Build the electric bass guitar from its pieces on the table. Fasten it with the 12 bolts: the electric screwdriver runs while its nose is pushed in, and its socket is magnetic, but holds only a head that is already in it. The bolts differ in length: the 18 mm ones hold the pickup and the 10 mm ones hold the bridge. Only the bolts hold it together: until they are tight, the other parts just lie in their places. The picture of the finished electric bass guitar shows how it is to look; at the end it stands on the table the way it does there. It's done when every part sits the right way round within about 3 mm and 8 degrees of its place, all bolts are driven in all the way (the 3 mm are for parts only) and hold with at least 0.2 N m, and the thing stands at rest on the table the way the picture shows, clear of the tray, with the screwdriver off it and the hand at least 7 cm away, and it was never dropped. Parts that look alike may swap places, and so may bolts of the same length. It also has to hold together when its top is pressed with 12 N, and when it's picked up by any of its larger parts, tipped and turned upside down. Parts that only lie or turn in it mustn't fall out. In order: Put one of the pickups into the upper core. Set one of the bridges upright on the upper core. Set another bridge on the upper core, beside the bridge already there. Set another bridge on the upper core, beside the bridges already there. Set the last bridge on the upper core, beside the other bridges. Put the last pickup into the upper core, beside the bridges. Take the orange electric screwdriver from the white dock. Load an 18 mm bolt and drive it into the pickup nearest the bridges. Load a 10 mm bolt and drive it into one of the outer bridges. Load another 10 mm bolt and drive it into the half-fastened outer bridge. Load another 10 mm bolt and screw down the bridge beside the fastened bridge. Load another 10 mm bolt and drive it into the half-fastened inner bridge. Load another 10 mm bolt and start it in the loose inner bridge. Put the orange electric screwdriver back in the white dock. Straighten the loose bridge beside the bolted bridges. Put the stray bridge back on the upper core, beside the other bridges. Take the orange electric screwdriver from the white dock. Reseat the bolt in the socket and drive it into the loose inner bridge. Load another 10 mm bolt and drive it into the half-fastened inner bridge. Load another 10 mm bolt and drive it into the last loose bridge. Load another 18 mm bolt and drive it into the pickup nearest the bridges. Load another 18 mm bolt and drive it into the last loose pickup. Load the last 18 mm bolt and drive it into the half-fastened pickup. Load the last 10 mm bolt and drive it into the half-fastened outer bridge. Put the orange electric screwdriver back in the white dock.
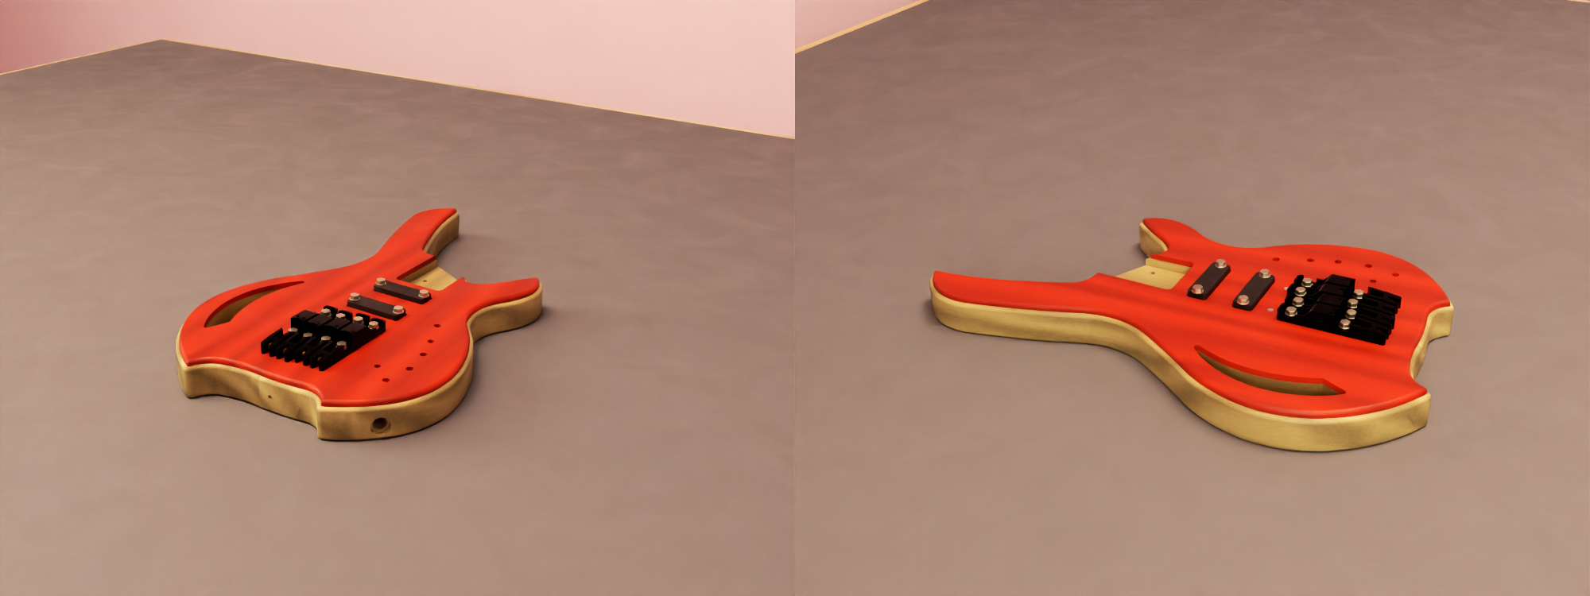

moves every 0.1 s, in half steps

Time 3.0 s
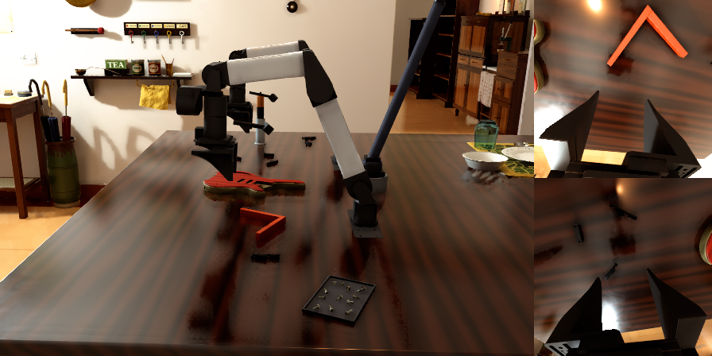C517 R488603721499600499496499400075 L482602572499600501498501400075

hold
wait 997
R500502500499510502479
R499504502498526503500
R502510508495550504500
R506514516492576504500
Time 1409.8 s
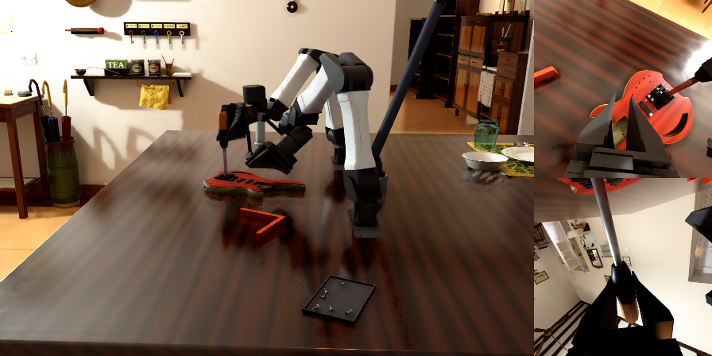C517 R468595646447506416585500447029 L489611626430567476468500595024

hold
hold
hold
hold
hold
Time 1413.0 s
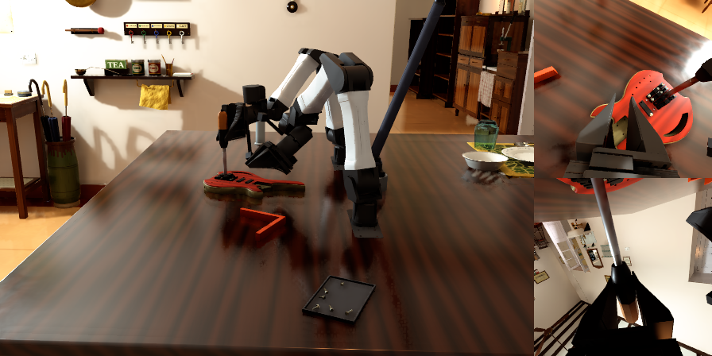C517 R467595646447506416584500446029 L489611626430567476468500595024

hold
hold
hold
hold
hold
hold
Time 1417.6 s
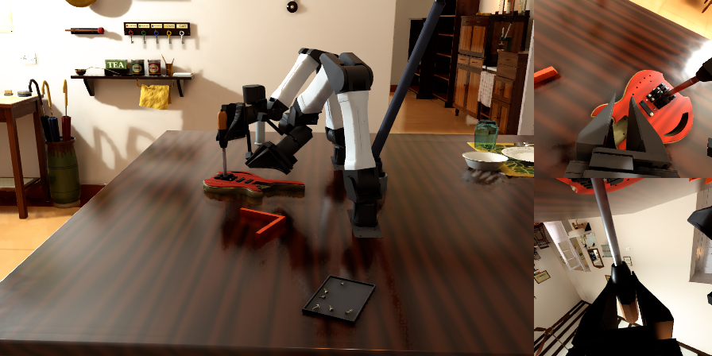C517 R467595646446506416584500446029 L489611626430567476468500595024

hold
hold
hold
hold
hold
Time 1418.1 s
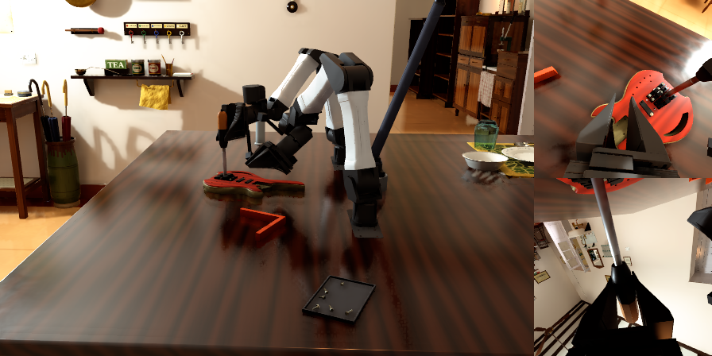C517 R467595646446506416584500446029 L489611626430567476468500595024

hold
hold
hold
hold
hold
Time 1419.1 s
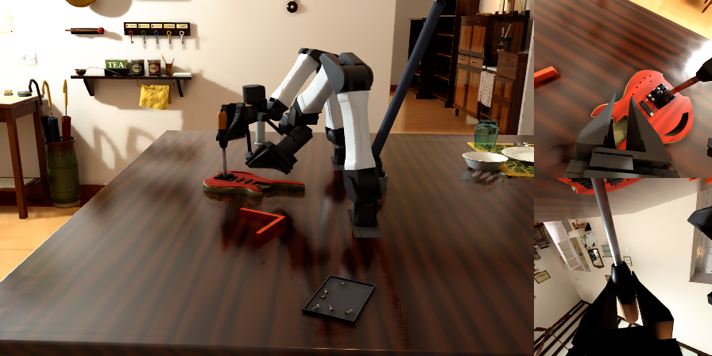C517 R467595646446506416584501446029 L489611626430567476468500595024

hold
hold
hold
hold
hold
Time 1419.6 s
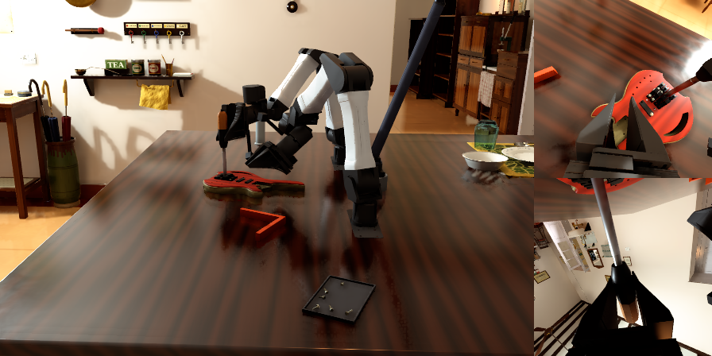C517 R467595646446506416584500446029 L489611626430567476468500595024

hold
hold
hold
hold
hold
hold
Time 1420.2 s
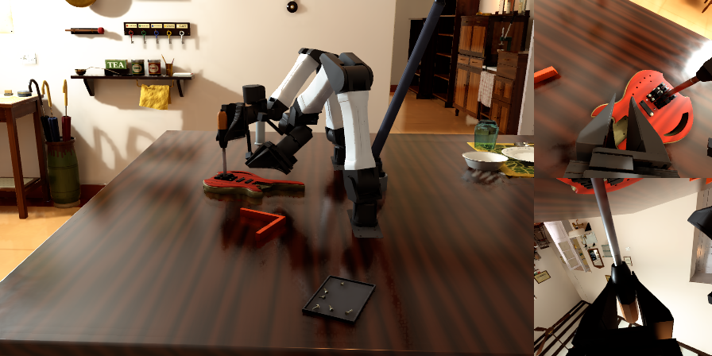C517 R467595646446506416584500446029 L489611626430567476468500595024

hold
hold
hold
hold
hold
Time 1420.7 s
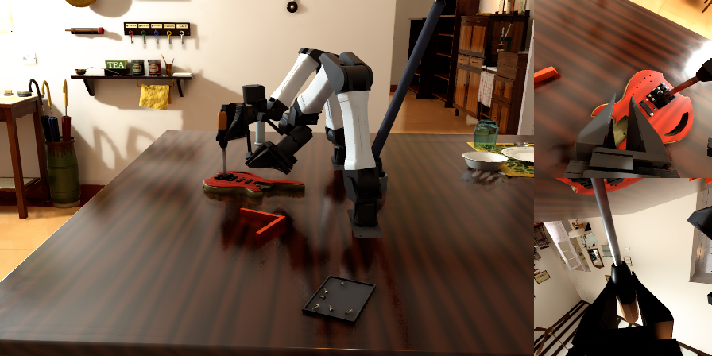C517 R467595646446506416584500446029 L489611626430567476468500595024

hold
hold
hold
hold
hold
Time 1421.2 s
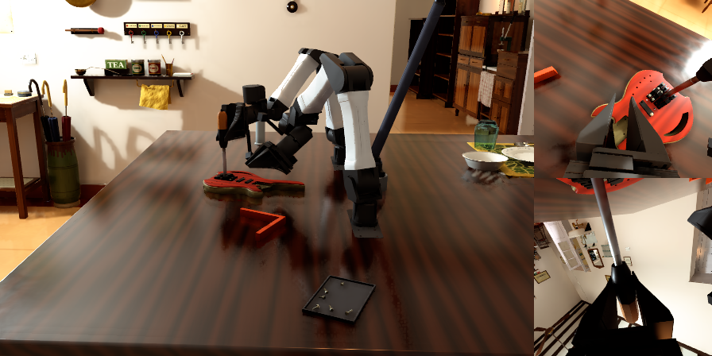C517 R467595646446506416584501446029 L489611626430567476468500595024

hold
hold
hold
hold
hold
hold
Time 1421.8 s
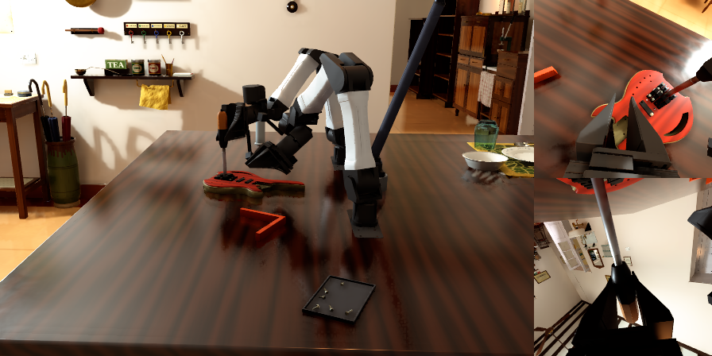C517 R467595646446506416584500446029 L489611626430567476468500595024

hold
hold
hold
hold
hold
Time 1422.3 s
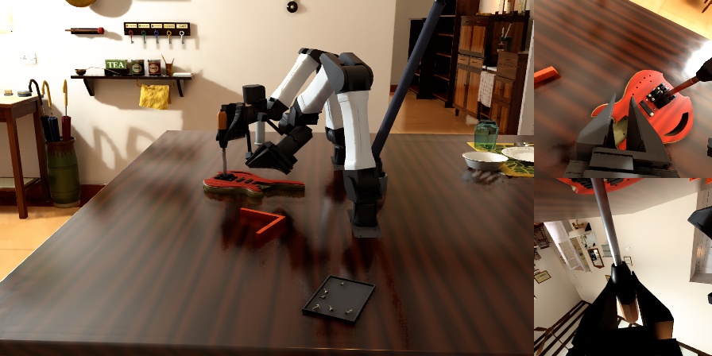C517 R467595646446506416584500446029 L489611626430567476468500595024

hold
hold
hold
hold
hold
hold
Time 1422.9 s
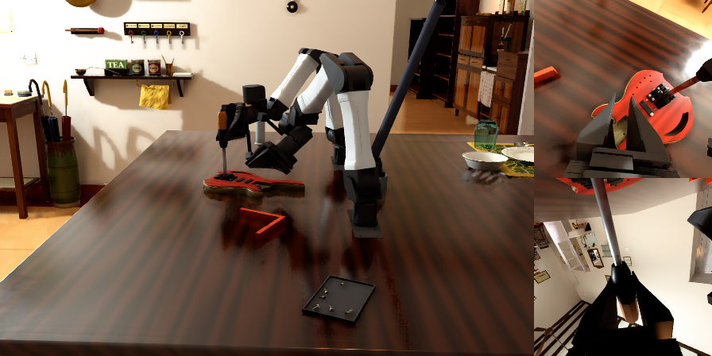C517 R467595646446506416584500446029 L489611626430567476468500595024

hold
hold
R500498500505498511500
hold
hold
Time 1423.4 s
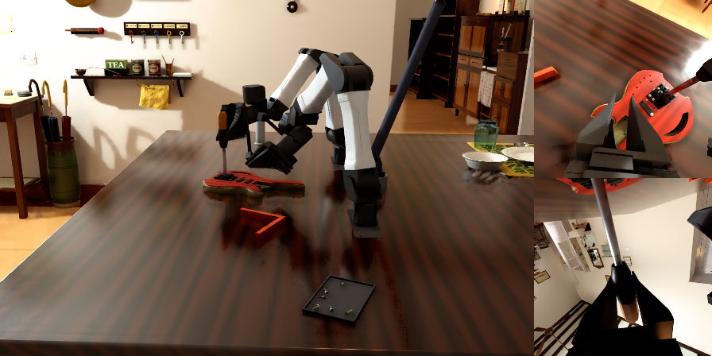C517 R467595646446506416584500446029 L489611626430567476468500595024

hold
hold
hold
hold
hold
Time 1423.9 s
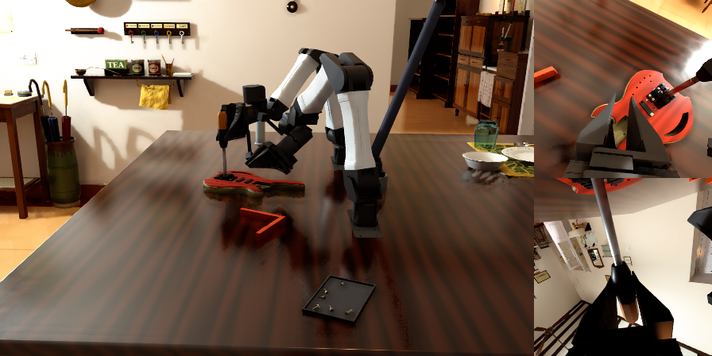C517 R467595646446506416584500446029 L489611626430567476468500595024

hold
hold
hold
hold
hold
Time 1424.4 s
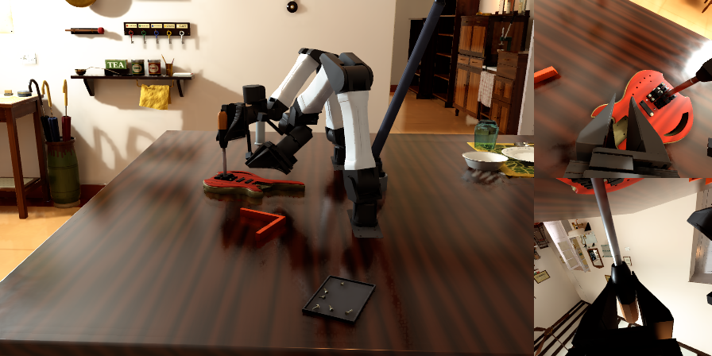C517 R467595646446506416584501446029 L489611626430567476468500595024

hold
hold
hold
hold
hold
R498498499
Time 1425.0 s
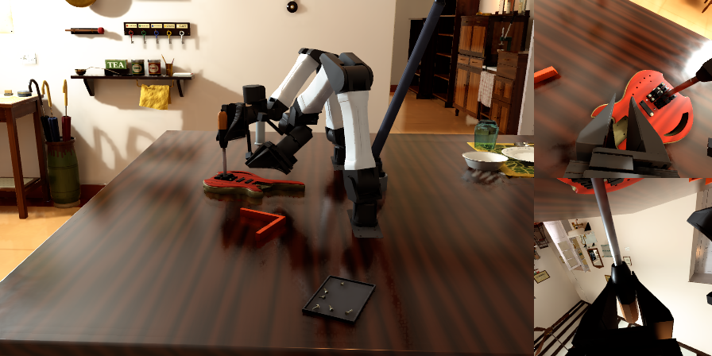C517 R467595646446506416584501446029 L489611626430567476468500595024

hold
hold
hold
hold
hold
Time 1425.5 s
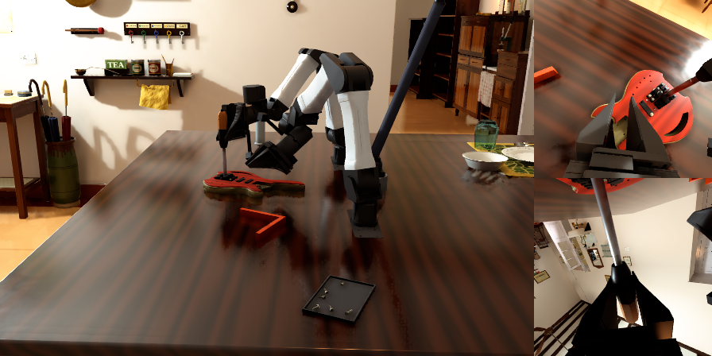C517 R467595646446506416584501446029 L489611626430567476468500595024

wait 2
R498494499
R497488498503498514500
R495476497502498518500
R493464495500498522500
R493456495500496524500
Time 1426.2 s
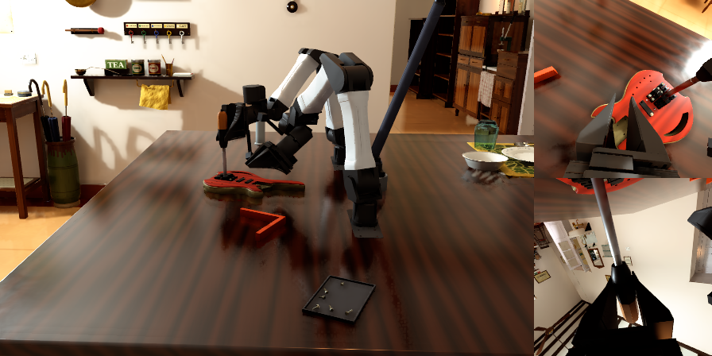C517 R467595646446506416584500446029 L489611626430567476468500595024

R495452494499494526500
R497452493499492526500
R499454494498490523500
R499452494498488523500
R497450493498486523500
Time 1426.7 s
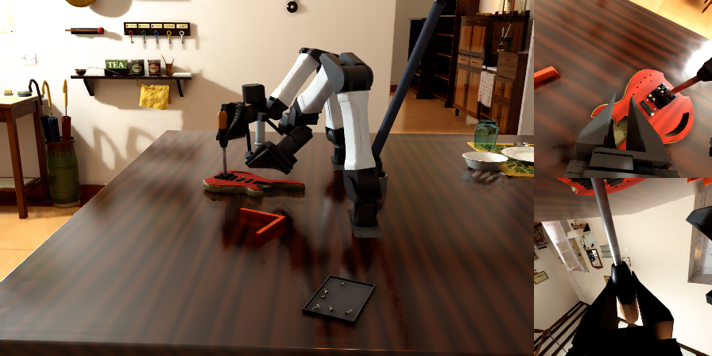C517 R467594646447506415585501447029 L489611626430567476468500595024

R497448493
R495446494
R495448494496492524500
hold
hold
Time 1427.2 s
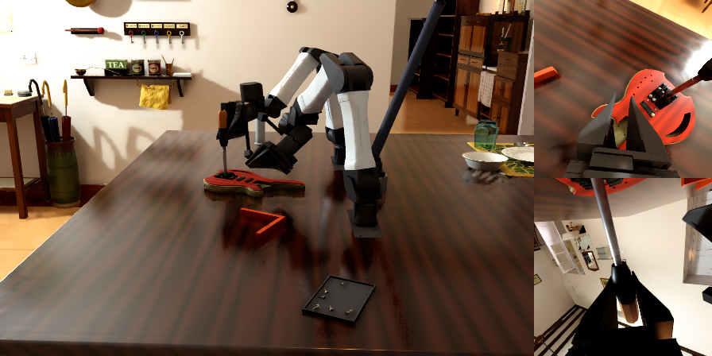C517 R467593646451507413587502451029 L489611626430567476468500595024

hold
R493450495
hold
R493450495
R493454493493494524500
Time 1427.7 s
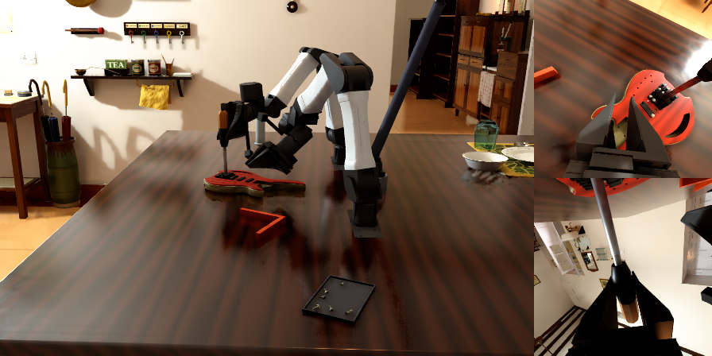C517 R468594646452507413587502452029 L489611626430567476468500595024

R495458494494492523500
R496458492494490523500
R496456492493488524500
R494454491493486524500
R493454493493486524500
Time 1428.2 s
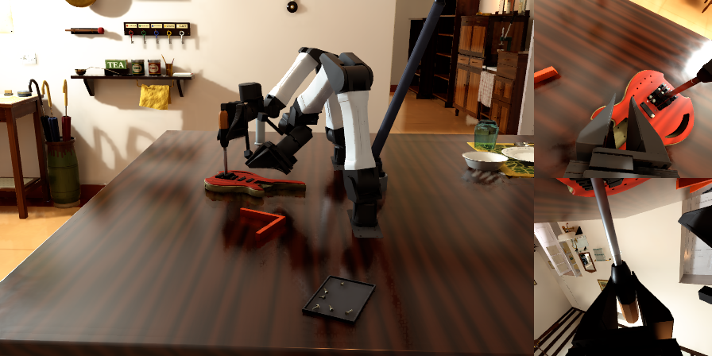C517 R468594646454507412589502454029 L489611626430567476468500595024

hold
R492452494
hold
hold
hold
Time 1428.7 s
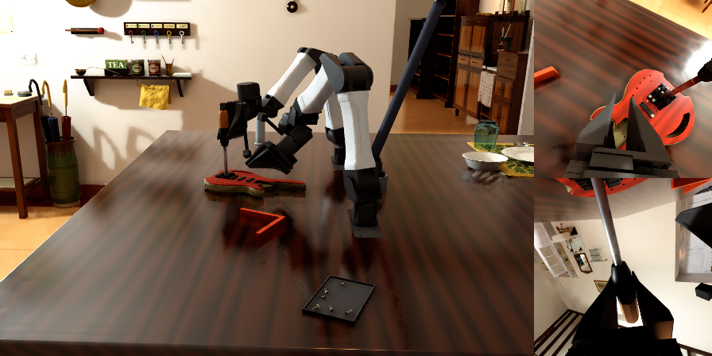C517 R468593646458507410591502458029 L489611626430567476468500595024

hold
hold
hold
R488456496494500523500
R485452497493506524500
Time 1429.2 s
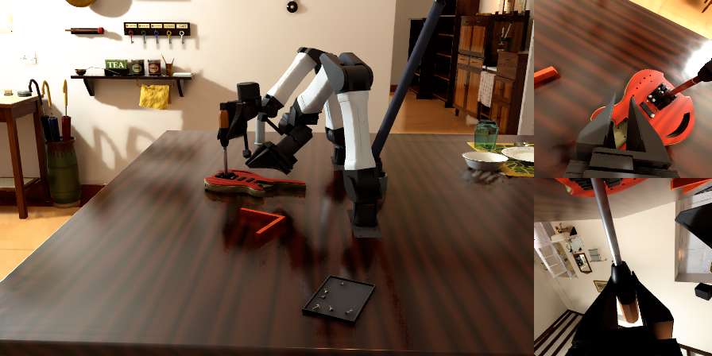C517 R468593646458507409591502458029 L489611626430567476468500595024

R481446499492512526500
R480442501491520528500
R479438502489524529500
R482432502489526529500
R483432500489522529500
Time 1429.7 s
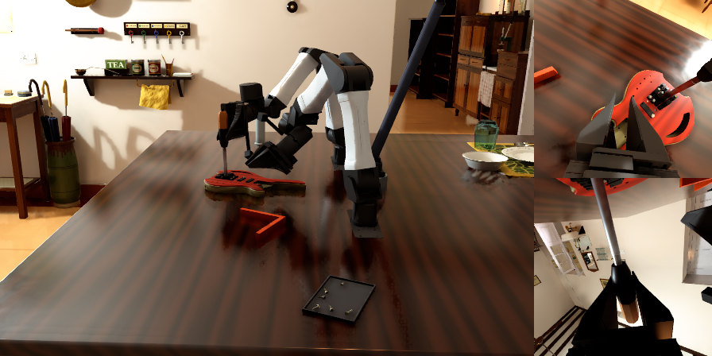C517 R468594646451507413587502451029 L489611626430567476468500595024

R487432498
R488436496
R491438496491506528500
hold
hold
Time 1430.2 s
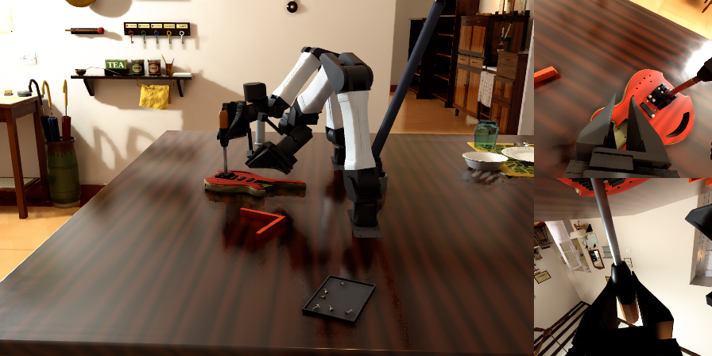C517 R468593646445507417584502445029 L489611626430567476468500595024

R488438496
hold
hold
R488440496491500528500
R491444496492496526500
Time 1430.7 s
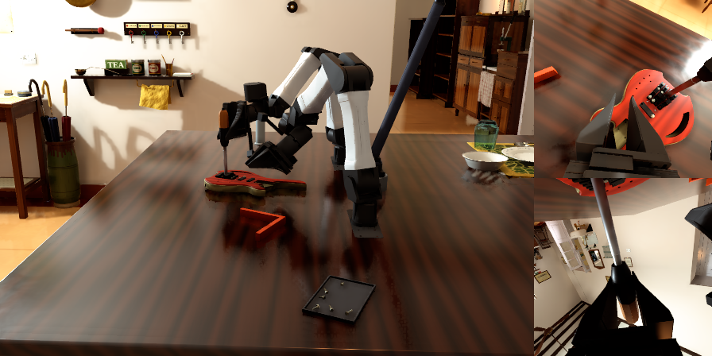C517 R468593646445507417583502445029 L489611626430567476468500595024

R492446494492492526500
R496450492493488524500
R496452492494484523500
R496452492494484523500
R493452493494484523500
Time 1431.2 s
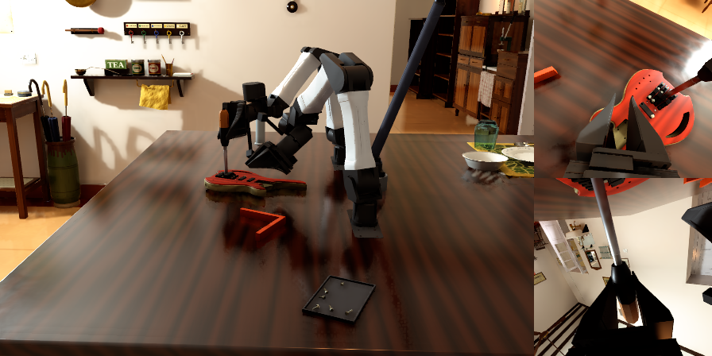C517 R468593646448507415586502448029 L489611626430567476468500595024

R492454494
R489454495
hold
hold
R489452495493498524500
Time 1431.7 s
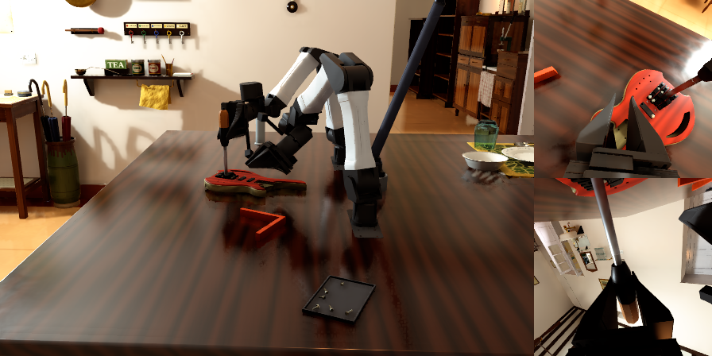C517 R468593646452507412588502452029 L489611626430567476468500595024

hold
hold
hold
hold
hold
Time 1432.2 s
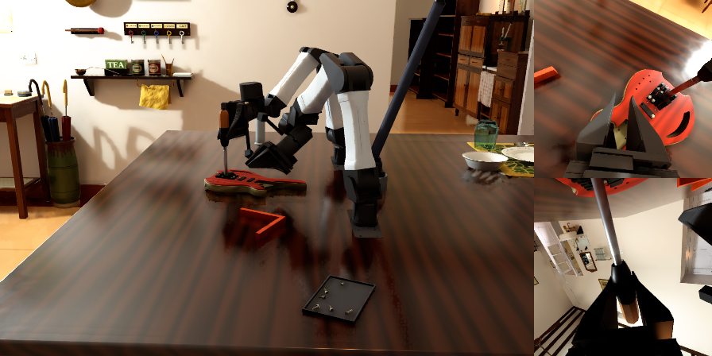C517 R468593646453507412588502453029 L489611626430567476468500595024

hold
hold
hold
hold
hold
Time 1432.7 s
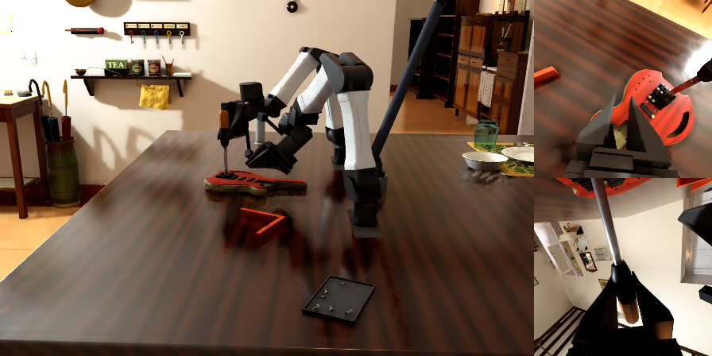C517 R468593646453507412588502453029 L489611626430567476468500595024

hold
hold
hold
hold
hold
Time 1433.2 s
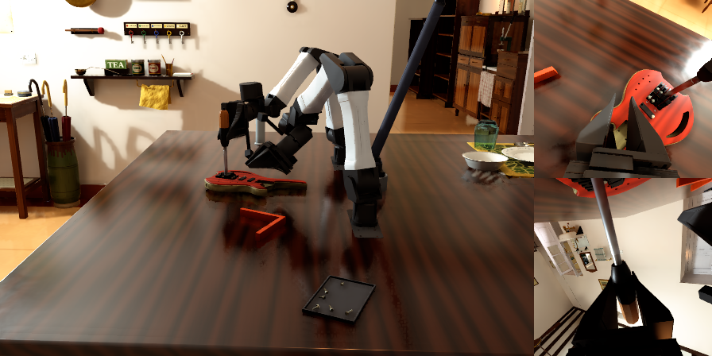C517 R468593646453507412588502453029 L489611626430567476468500595024

hold
hold
hold
hold
hold
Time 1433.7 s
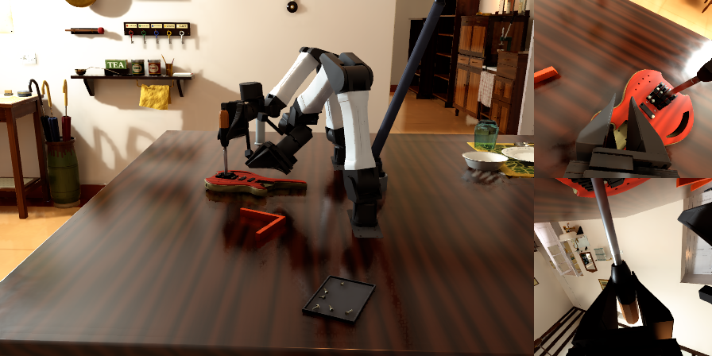C517 R468593646453507412588501453029 L489611626430567476468500595024

hold
hold
hold
hold
hold
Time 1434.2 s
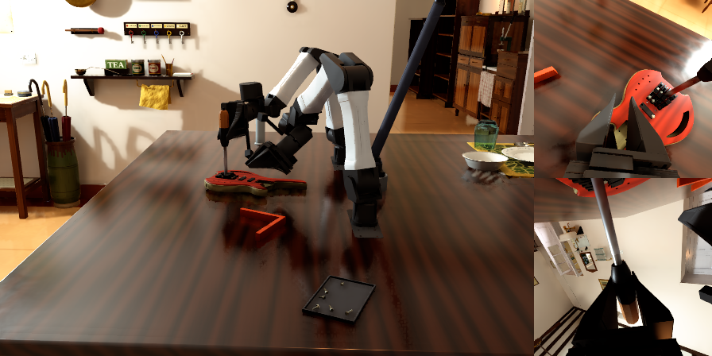C517 R468593646453507412588502453029 L489611626430567476468500595024

hold
hold
hold
hold
R488450496
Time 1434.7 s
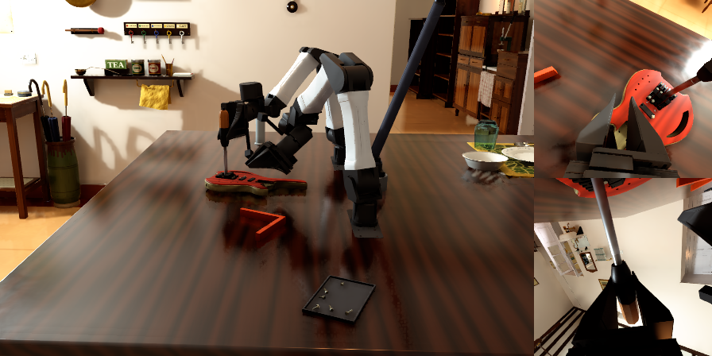C517 R468593646453507412588501453029 L489611626430567476468500595024

hold
hold
hold
hold
hold
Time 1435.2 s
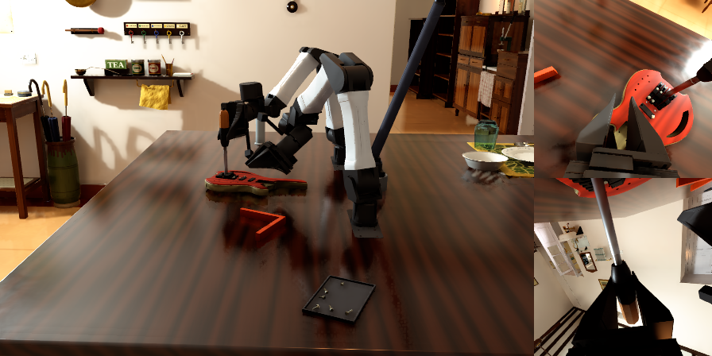C517 R468593646453507412588501453029 L489611626430567476468500595024

hold
hold
hold
hold
hold
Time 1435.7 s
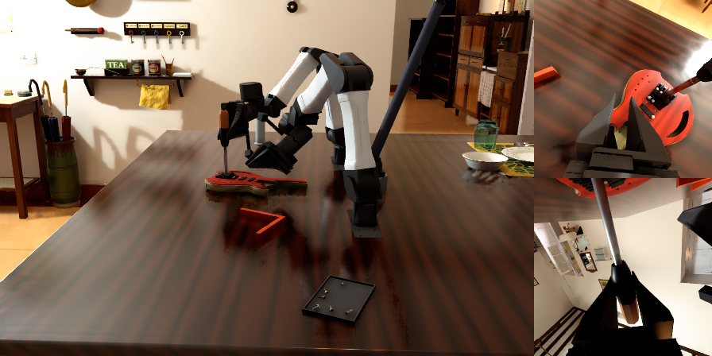C517 R468593646453507412588501453029 L489611626430567476468500595024

hold
hold
hold
hold
hold
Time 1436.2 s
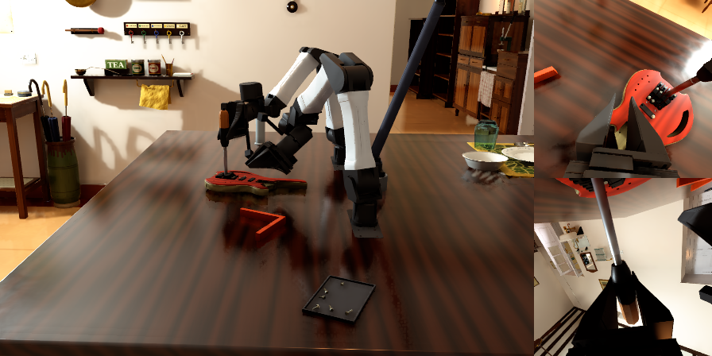C517 R468593646453507412588501453029 L489611626430567476468500595024

hold
hold
hold
hold
hold
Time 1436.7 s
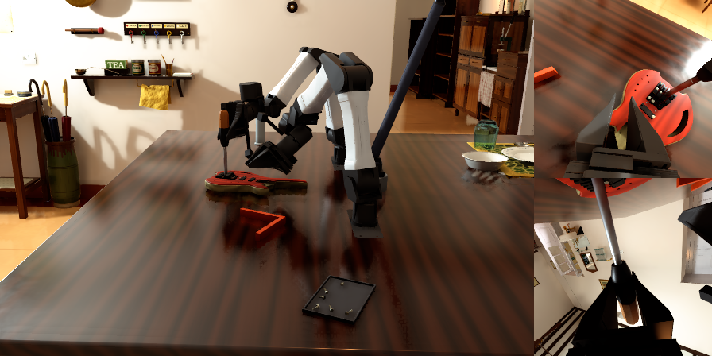C517 R468593646453507412588501453029 L489611626430567476468500595024

hold
hold
hold
hold
hold
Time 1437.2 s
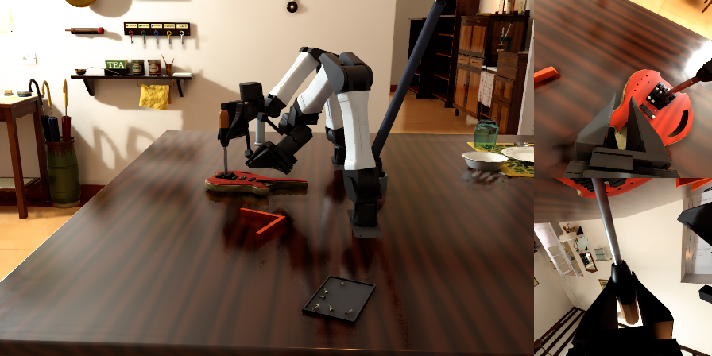C517 R468593646453507412588501453029 L489611626430567476468500595024

hold
hold
hold
hold
hold
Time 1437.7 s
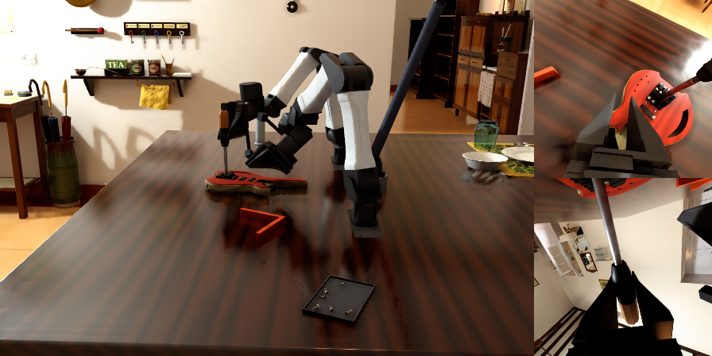C517 R468593646453507412588501453029 L489611626430567476468500595024

hold
hold
hold
hold
hold
